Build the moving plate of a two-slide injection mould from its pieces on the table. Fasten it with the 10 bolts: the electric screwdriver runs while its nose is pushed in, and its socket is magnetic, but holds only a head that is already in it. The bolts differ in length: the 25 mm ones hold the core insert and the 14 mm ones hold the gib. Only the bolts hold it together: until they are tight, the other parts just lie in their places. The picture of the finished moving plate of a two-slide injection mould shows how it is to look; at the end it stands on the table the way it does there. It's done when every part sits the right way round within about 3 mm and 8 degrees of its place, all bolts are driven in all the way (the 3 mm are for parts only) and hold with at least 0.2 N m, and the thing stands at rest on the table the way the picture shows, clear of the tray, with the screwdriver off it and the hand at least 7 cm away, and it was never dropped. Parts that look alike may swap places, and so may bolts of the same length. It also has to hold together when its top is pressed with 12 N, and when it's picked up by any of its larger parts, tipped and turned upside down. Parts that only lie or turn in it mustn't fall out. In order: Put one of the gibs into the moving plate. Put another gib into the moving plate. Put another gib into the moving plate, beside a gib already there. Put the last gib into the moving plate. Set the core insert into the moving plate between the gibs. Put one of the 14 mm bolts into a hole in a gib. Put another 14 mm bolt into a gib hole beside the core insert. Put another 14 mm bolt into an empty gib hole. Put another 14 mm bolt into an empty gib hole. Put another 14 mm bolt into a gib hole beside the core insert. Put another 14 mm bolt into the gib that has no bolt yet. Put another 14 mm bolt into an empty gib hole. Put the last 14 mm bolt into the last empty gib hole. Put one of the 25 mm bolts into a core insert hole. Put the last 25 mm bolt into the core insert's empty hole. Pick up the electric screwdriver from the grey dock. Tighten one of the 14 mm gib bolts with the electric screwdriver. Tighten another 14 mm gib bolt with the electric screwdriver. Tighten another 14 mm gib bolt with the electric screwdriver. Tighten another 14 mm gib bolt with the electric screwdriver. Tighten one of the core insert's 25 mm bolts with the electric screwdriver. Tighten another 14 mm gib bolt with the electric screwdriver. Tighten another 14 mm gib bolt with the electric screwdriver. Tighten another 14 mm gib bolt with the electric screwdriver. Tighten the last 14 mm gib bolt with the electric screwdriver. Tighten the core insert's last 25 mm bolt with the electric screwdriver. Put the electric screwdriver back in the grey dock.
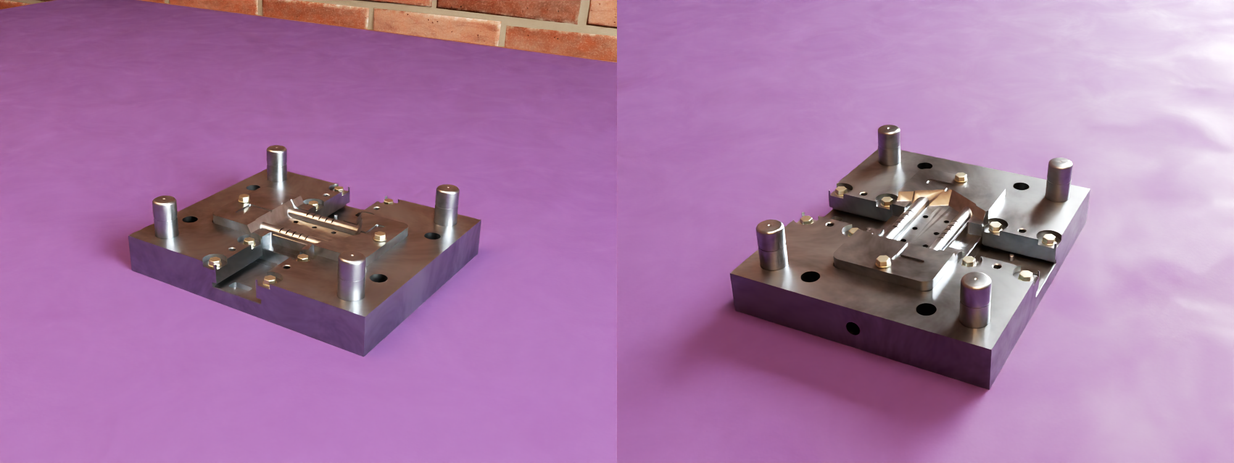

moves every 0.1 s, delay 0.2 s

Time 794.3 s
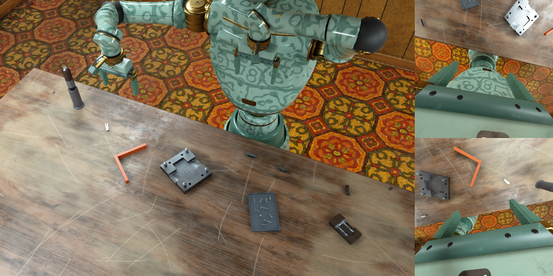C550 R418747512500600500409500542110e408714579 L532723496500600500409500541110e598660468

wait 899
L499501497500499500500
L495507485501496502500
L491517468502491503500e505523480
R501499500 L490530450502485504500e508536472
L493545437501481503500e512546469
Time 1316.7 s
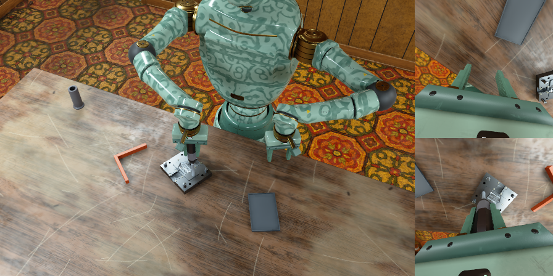C550 R479777463500600500400500509029e440717521 L556788463500600500401500489055e626722475

hold
hold
R500504500
hold
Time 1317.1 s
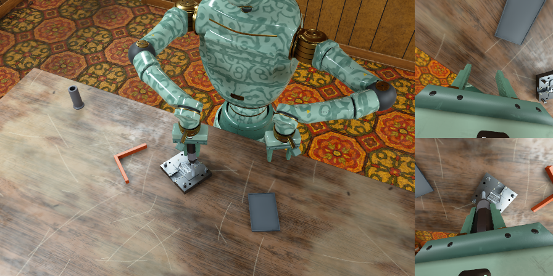C550 R479777463500600500400500509029e440717521 L556788463500600500401500489055e626722475

hold
hold
hold
R500503501
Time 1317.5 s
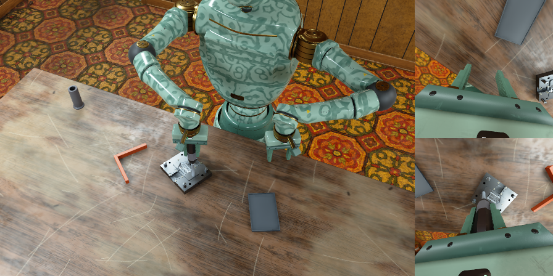C550 R479777463500600500400500509029e440717521 L556788463500600500401500489055e626722475

hold
hold
hold
hold
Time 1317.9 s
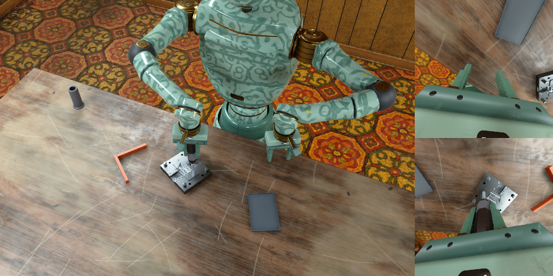C550 R479777463500600500400500509029e440717521 L556788463500600500401500489055e626722475

R500504501
hold
hold
hold
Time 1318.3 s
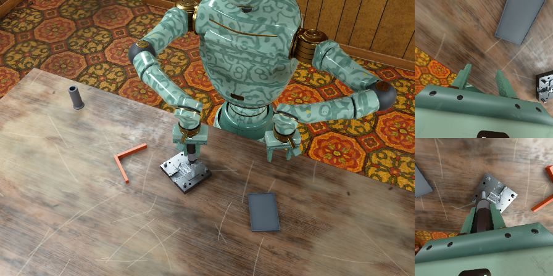C550 R479777463500600500400500509029e440718522 L556788463500600500401500489055e626722475

hold
hold
hold
R500504500
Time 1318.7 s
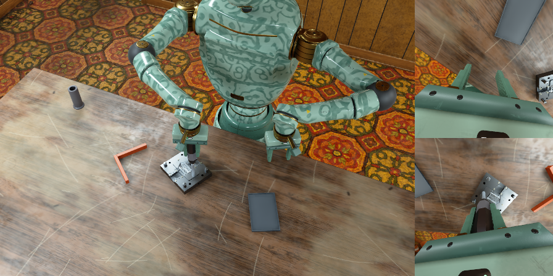C550 R479777463500600500400500509029e440718522 L556788463500600500401500489055e626722475

hold
hold
hold
hold
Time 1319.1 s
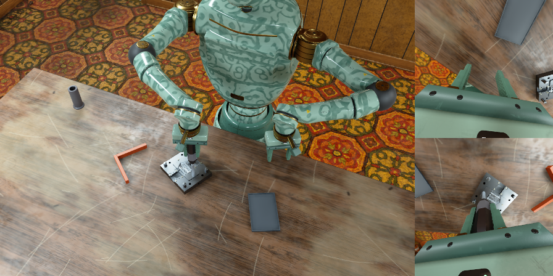C550 R479778463500600500400500509029e440718521 L556788463500600500401500489055e626722475

hold
hold
hold
hold
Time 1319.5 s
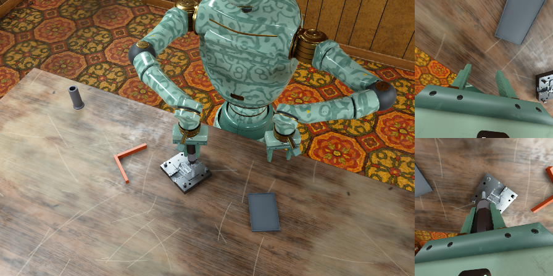C550 R479778463500600500400500508029e440718521 L556788463500600500401500489055e626722475

R500504501
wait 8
R500503501
R500501501
R500496502
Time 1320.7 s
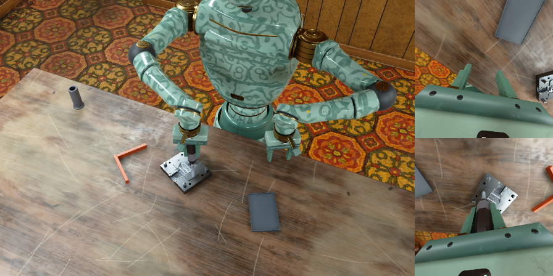C550 R479778463500600500400500509029e440718521 L556788463500600500401500489055e626722475

R500490503
R501487508
R503486517
R504492521
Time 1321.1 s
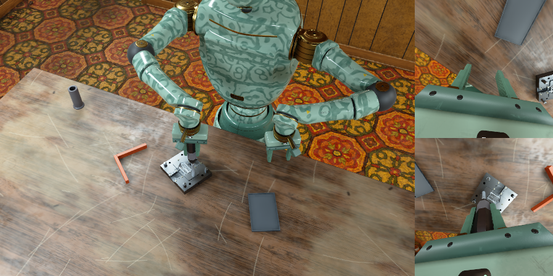C550 R479776463500600500400500509029e439717522 L556788462500600500401500489055e626722475

R503498518
R501501512
R501501507
hold
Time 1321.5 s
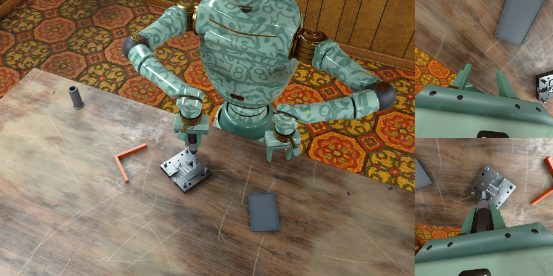C550 R481773471500600500400500509029e434713525 L556788462500600500401500489055e626722475

hold
R501499501
hold
hold
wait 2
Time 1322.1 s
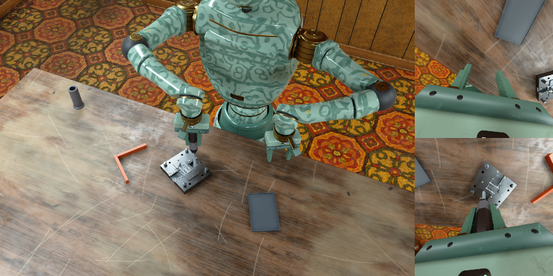C550 R481774472500600500400500509029e434713525 L556788462500600500401500489055e626722475

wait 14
R500499501
R500501502
R501503504
R501504504
R500503502
R500503501
R500503501
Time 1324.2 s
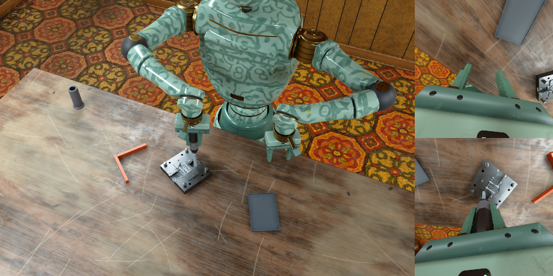C550 R481775473500600500400500509029e434714525 L556788462500600500401500489055e626722475

R500502501
hold
R500500501
R500501501
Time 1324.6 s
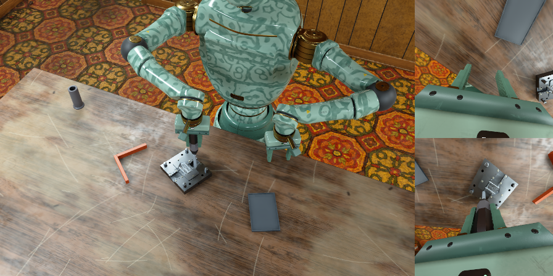C550 R481777473500600500400500509029e433715525 L556788462500600500401500489055e626722475

hold
R500502500
R500503500
R500504501
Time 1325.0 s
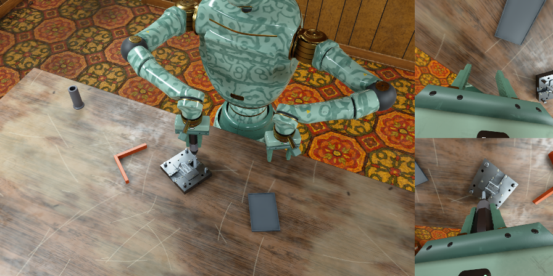C550 R481777473500600500400500509029e433715525 L556788463500600500401500489055e626722475

R500504501
R500504501
R500504501
R500504501
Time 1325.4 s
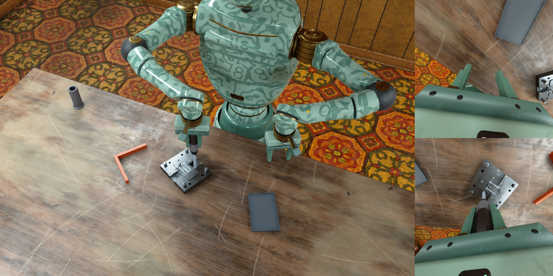C550 R481778473500600500400500509029e433716525 L556788463500600500401500489055e626722475

R500504501
hold
hold
hold
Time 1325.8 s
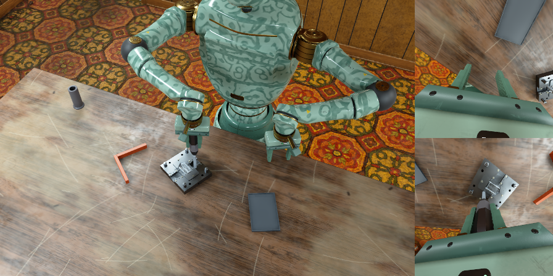C550 R481778473500600500400500509029e433716525 L556788463500600500401500489055e626722475

hold
hold
hold
hold
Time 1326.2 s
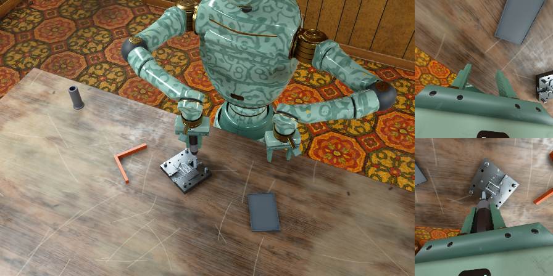C550 R481779473500600500400500509029e433716525 L556788463500600500401500489055e626722475

R500504500
hold
R500503501
R500503501
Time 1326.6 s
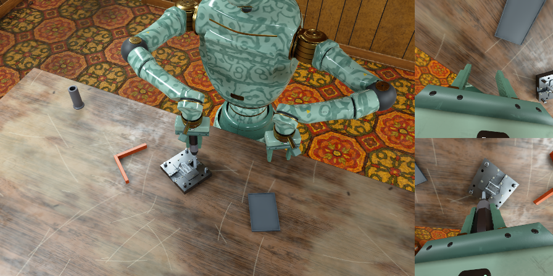C550 R481779473500600500400500509029e433716525 L556788463500600500401500489055e626722475

hold
hold
hold
hold
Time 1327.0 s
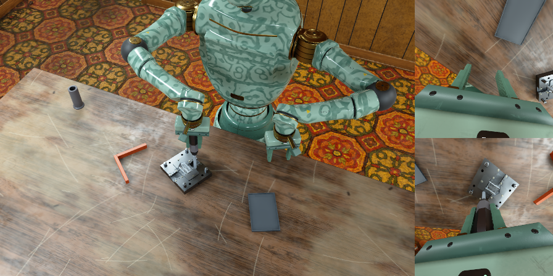C550 R481779473500600500400500509029e433716525 L556788463500600500401500489055e626722475

hold
hold
hold
R500503500
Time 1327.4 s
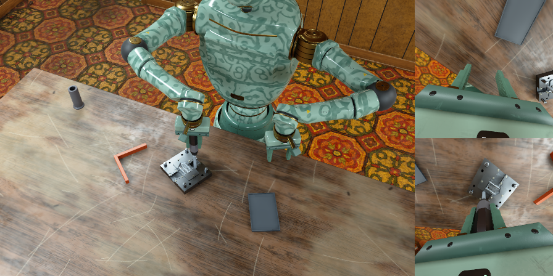C550 R481779473500600500400500509029e433716525 L556788463500600500401500489055e626722475

hold
hold
R500503501
R500504501
